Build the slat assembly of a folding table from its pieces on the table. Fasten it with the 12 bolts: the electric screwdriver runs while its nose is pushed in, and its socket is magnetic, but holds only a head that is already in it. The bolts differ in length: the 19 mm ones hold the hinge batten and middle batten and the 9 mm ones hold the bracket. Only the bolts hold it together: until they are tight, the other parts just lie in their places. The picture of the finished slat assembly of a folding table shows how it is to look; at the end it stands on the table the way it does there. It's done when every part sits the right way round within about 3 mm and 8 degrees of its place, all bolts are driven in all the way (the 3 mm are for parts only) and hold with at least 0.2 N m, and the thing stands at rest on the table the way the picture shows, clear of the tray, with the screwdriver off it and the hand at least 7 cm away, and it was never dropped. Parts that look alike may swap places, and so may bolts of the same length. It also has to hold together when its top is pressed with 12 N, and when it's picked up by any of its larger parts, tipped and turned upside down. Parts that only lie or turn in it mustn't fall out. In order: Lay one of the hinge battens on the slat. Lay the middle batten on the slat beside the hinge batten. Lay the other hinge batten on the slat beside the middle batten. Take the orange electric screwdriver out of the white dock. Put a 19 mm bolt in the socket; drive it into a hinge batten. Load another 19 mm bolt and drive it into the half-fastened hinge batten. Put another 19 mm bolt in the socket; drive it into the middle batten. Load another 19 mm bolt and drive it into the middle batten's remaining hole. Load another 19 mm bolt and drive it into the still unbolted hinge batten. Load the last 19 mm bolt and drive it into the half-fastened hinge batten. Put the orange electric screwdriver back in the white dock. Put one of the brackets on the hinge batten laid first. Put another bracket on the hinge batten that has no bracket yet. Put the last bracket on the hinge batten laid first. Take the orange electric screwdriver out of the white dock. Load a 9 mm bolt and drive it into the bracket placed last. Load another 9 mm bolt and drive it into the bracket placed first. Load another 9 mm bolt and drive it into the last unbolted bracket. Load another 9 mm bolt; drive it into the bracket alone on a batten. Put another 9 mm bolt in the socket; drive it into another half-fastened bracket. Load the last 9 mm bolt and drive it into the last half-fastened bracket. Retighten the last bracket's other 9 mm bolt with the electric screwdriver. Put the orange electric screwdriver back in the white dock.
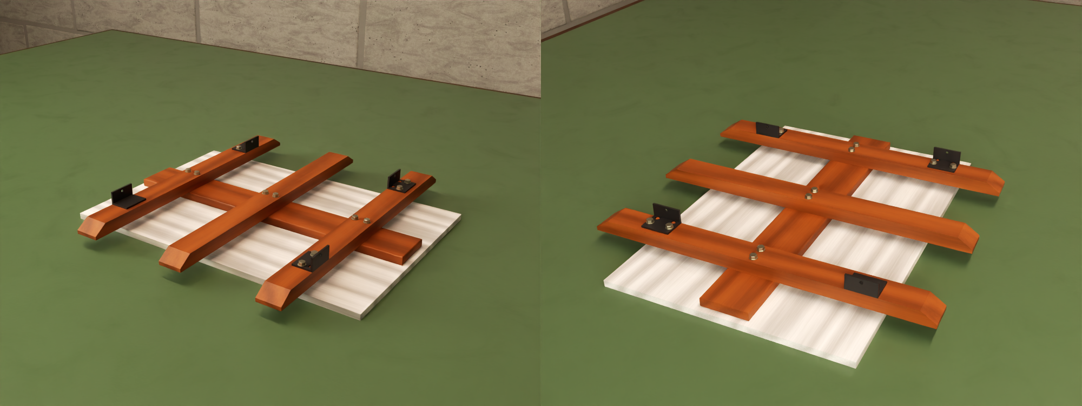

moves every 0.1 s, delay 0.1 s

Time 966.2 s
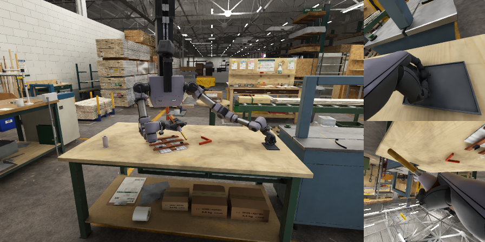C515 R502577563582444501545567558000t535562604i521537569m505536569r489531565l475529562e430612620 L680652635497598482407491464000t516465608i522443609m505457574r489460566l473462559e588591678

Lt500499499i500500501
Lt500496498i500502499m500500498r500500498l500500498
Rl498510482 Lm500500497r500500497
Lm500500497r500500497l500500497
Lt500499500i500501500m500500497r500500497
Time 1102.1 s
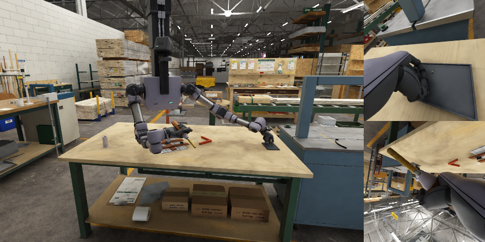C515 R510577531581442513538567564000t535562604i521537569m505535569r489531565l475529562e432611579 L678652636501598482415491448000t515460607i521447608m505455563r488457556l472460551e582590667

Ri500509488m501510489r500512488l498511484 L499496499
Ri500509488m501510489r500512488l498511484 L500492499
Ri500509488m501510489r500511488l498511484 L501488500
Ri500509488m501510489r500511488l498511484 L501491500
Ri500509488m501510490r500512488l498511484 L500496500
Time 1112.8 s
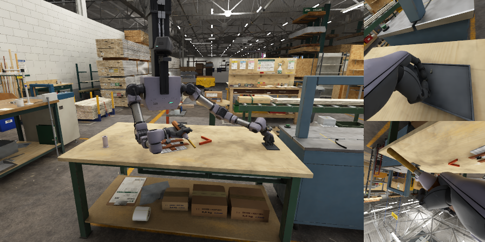C515 R510577531581442513538567564000t535562604i521537569m505536569r489531565l475529562e432611579 L678652635501599483416492446001t516465608i522443609m505457574r489460566l473462560e581590665

Ri500510488m501510489r500511488l498511484 Lt500498499i500500501
Ri500510488m501510489r500511488l498511484 Lt500496498i500502499m500500497r500500498l500500498
Ri500510488m501510490r500511488l498511484 Lt500497499i500502499r500500497l500500497
Ri500510488m501510490r500511488l498511484 Lm500500497r500500497
Ri500509488m501510489r500511488l498511484 Li500501500m500500497r500500497l500500498
Ri500509488m501510489r500511488l498511484 Lt500499500i500501500m500500497r500500497l500500498
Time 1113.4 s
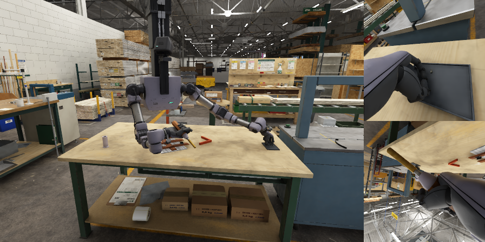C515 R510577531581442513538567564000t535562604i521537569m505536569r489531565l475529562e432611579 L678652635501599483416492446000t516461607i522445608m505457571r489460563l473462557e581590665

Ri500509488m501510489r500511488l498511484 Lm500500497l500500498
Ri500510488m501510489r500511488l498511484 Lt500499500m500500497r500499498l500499498
Ri500510488m501510489r500511488l498511484 Lt500499500i500501501
Ri500510488m501510489r500511488l498511484 Lr500499499l500499499
Ri500509488m501510489r500511488l498511484 Lt500499500
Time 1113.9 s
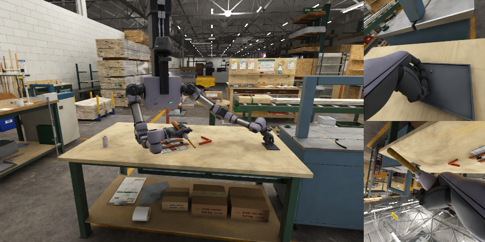C515 R510577531581442513538567564000t535562604i521537569m505536569r489531565l475529562e432611579 L678652635501599483416492446000t516460607i521446608m505456566r488459560l473462554e581590665

Ri500509488m501510489r500511488l498511484 Lt500498500i500501500
Ri500509488m501510489r500511488l498511484 Lm500499500
Ri500510488m501510489r500511488l498511484
Ri500510488m501510489r500511488l498511484
Ri500510488m501510489r500511488l498511484
Ri500509488m501510489r500511488l498511484 Lt500498499i500502499
Ri500509488m501510490r500511488l498511484 Lm500501501r500500501
Ri500509488m501510490r500511488l498511484 Li500503499m500501502l500500501
Ri500510488m501510489r500511488l498511484 Lt501497499
Ri500510488m501510489r500511488l498511483 Lt501496498i500504498m500499500
Ri500509488m501510489r500511488l498511483 Lt501495498r500500499l500500499
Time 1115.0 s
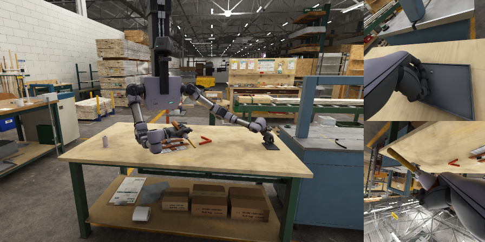C515 R510577531581442513538567564000t535562604i521537569m505536569r489531565l475529562e432611579 L678652635501599483416492446000t516460607i521447608m505457568r488459560l473461555e581590665

Ri500509488m501510489r500511488l498511483 Li500505498m500499498
Ri500510488m501510489r500511488l498511484 Lt501494497r500499498
Ri500510488m501510490r500511488l498511484 L499500500t501493497i499506497m500500498l500499499
Ri500510488m501510490r500511488l498511484 L499497500t501492496i499507496m500500498r500499498l500499498
Ri500510488m501510490r500511488l498511484 L500494500t502491496
Ri500510488m501510489r500511488l498511484 L501489501t502491495i499508495m500500498r500500498
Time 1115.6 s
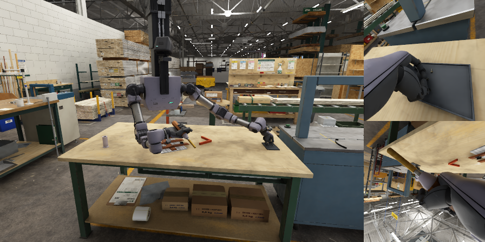C515 R510577531581442513538567564000t535562604i521537569m505536569r489531565l475529562e432611579 L677652635501599483416491446000t515459608i521447609m505455565r488458558l472460553e581590666

Ri500509488m501510489r500511488l498511484 L501489502
Ri500509488m501510489r500511488l498511484 L501493501l500499499
Ri500510488m501510489r500511488l498511484 Lr500499500
Ri500510488m501510489r500511488l498511484 Lr500499500
Ri500510488m501510490r500511488l498511484
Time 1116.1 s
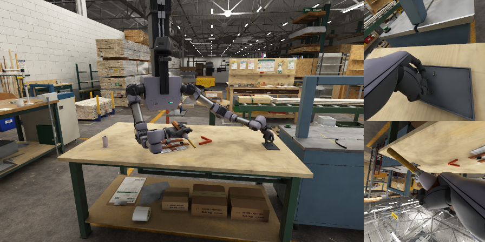C515 R510577531581442513538567564000t535562604i521537569m505536569r489531565l475529562e432611579 L678648636501599483416492446000t515459608i521447609m505455563r488457556l472460551e582588668

Ri500510488m501510490r500511488l498511484
Ri500510488m501510490r500511488l498511484
Ri500509488m501510489r500511488l498511484
Ri500509488m501510489r500511488l498511484
Ri500510488m501510489r500511488l498511484
Ri500510488m501510489r500511488l498511484
Ri500510488m501510489r500511488l498511484 Li499509495
Ri500509488m501510489r500511488l498511484
Ri500509488m501510490r500511488l498511484
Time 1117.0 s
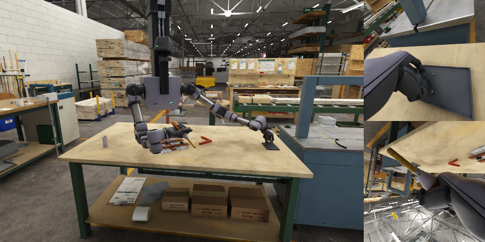C515 R510577531581442513538567564000t535562604i521537569m505535569r489531565l475529562e432611579 L678648636501599483416492446000t515459608i521447609m505455563r488457556l472459551e582588668

Ri500510488m501510490r500511488l498511484
Ri500510488m501510490r500511488l498511484 Lt503495498i500505497
Ri500510488m501510489r500511488l498511484 Lt502498499i500503498m500500502r500501502l500501502
Ri500509488m501510489r500511488l498511484 Lm500501503r500502503l500502503
Ri500509488m501510489r500511488l498511484 L500498500m500501504r500502503
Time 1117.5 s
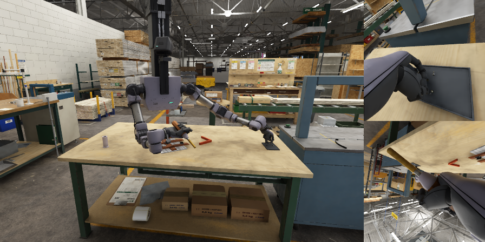C515 R510577531581442513538567564000t535562604i521537569m505536569r489531565l475529562e432611579 L678648636501599483416492446000t515459607i521448609m505456564r488457557l472460552e582588668

Ri500510488m501510489r500511488l498511484 L500494499r500501502
Ri500510488m501510489r500511488l498511484 L500493499
Ri500510488m501510490r500511488l498511484
Ri500509488m501510490r500511488l498511484 Lm500500499
Ri500509488m501510490r500511488l498511484 L500500500r500500499
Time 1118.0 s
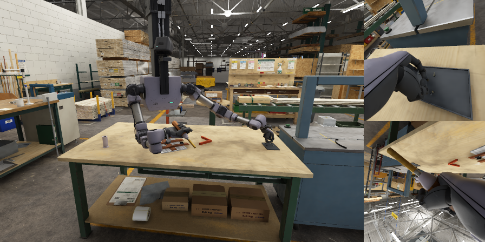C515 R510577531581442513538567564000t535562604i521537569m505536569r489531565l475529562e432611579 L677646636501599483416492446000t515459607i521448609m505456567r488459560l473461554e583588669

Ri500510488m501510489r500511488l498511484 Lm500499499r500499499l500500499
Ri500510488m501510489r500511488l498511484 Lm500499499
Ri500510488m501510489r500511488l498511484 Lr500499499l500499499
Ri500509488m501510489r500511488l498511484 Lm500500499
Ri500509488m501510489r500511488l498511484
Ri500510488m501510489r500511488l498511484
Ri500510488m501510490r500511488l498511484
Ri500510488m501510490r500511488l498511484 Lr500500499
Ri500509488m501510490r500511488l498511484 Li500503497m500500499
Ri500509488m501510489r500511488l498511483
Ri500510488m501510489r500511488l498511483
Ri500510488m501510489r500511488l498511484
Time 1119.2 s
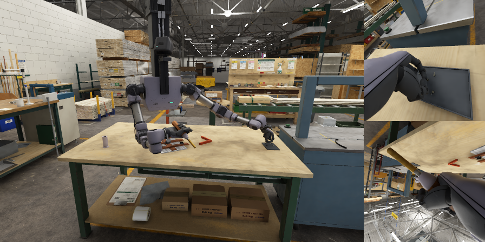C515 R510577531581442513538567564000t535562604i521537569m505535569r489531564l475529562e432611579 L678646636501599483416492446000t515459607i521448609m505456564r488458557l472460553e583588669

Ri500510488m501510489r500511488l498511484 Ll500500499
Ri500510488m501510490r500511488l498511484
Ri500510488m501510490r500511488l498511484
Ri500510488m501510490r500511488l498511484
Ri500509488m501510489r500511488l498511484
Ri500509488m501510489r500511488l498511484
Ri500510488m501510489r500511488l498511484
Ri500510488m501510489r500511488l498511484
Ri500510488m501510489r500511488l498511484
Ri500509488m501510490r500511488l498511484 Lt502498500
Ri500509488m501510490r500511488l498511484
Ri500510488m501510490r500511488l498511484
Ri500510488m501510489r500511488l498511484
Ri500510488m501510489r500511488l498511484
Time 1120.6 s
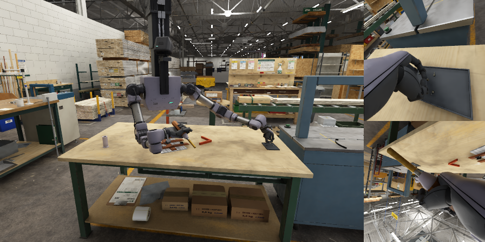C515 R510577531581442513538567564000t535562604i521537569m505536569r489531565l475529562e432611579 L677646636501599483416492446000t516459607i521447609m505456564r488458557l472460552e583588669

Ri500509488m501510489r500511488l498511484
Ri500509488m501510489r500511488l498511484
Ri500510488m501510490r500511488l498511484
Ri500510488m501510490r500511488l498511484
Ri500510488m501510490r500511488l498511484
Ri500509488m501510489r500511488l498511484
Ri500509488m501510489r500511488l498511484
Ri500510488m501510489r500511488l498511484
Ri500510488m501510489r500511488l498511484
Ri500510488m501510489r500511488l498511484
Ri500510488m501510490r500511488l498511484
Ri500510488m501510490r500511488l498511484
Ri500510488m501510490r500511488l498511484
Ri500509488m501510489r500511488l498511484
Ri500509488m501510489r500511488l498511484
Ri500510488m501510489r500511488l498511484
Ri500510488m501510489r500511488l498511484
Ri500510488m501510490r500511488l498511484
Ri500510488m501510490r500511488l498511484
Ri500509488m501510490r500511488l498511484
Ri500509488m501510489r500511488l498511484
Ri500510488m501510489r500511488l498511484
Ri500510488m501510489r500511488l498511484
Ri500510488m501510489r500511488l498511484
Ri500509488m501510489r500511488l498511484
Ri500509488m501510490r500511488l498511484
Ri500510488m501510490r500511488l498511484
Ri500510488m501510490r500511488l498511484
Ri500510488m501510489r500511488l498511484
Ri500509488m501510489r500511488l498511484
Ri500509488m501510489r500511488l498511484
Ri500510488m501510489r500511488l498511484 Li500504497
Ri500510488m501510490r500511488l498511484
Ri500510488m501510490r500511488l498511484
Ri500510488m501510490r500511488l498511484
Ri500509488m501510489r500511488l498511484
Ri500509488m501510489r500511488l498511484 Lt501498500
Ri500510488m501510489r500511488l498511484
Ri500510488m501510489r500511488l498511484
Ri500510488m501510490r500511488l498511484
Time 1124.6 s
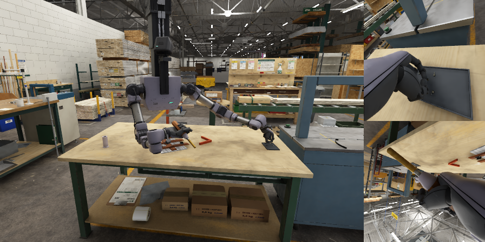C515 R510577531581442513538567564000t535562604i521537569m505536569r489531565l475529562e432611579 L677646636501599483416492446000t516459608i521447609m505456564r488458557l472460552e583588669

Ri500510488m501510490r500511488l498511484
Ri500510488m501510490r500511488l498511484
Ri500509488m501510489r500511488l498511484
Ri500509488m501510489r500511488l498511484
Ri500510488m501510489r500511488l498511484
Ri500510488m501510489r500511488l498511484
Ri500510488m501510489r500511488l498511484 L499493499500501500500
Ri500510488m501510490r500511488l498511484 L497482497500502500500
Ri500510488m501510490r500511488l498511484 L490478488500507499500
Ri500510488m501510490r500511488l498511484 L479484473501514499500
Ri500509488m501510489r500511488l498511484 L471492462502520499500
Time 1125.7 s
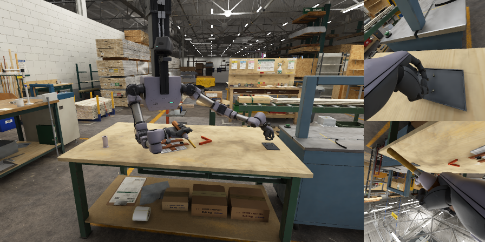C515 R510577531581442513538567564000t535562604i521537569m505536569r489531565l475529562e432611579 L675640632501599483413493452000t516459608i521447609m505456564r488458557l472460552e584585674

Ri500509488m501510489r500511488l498511484 L469494457502523499500
Ri500510488m501510489r500511488l498511484 L470494456501524499500
Ri500510488m501510489r500511488l498511484 L470493458501523499500
Ri500510488m501510490r500511488l498511484 L469493456502523499500
Ri500510488m501510490r500511488l498511484 L468495455502523499500
